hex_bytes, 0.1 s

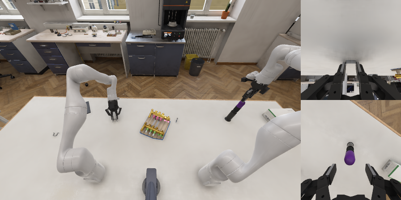R 656 563 542, 0 100 0, 88 0 48, 71. L -297 799 543, 9 73 -68, 99 0 13, 25. Camera 826, 0 73 68, 100 0 0

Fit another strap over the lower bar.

8008008008008008002CA7D58177EE7F9812853D14
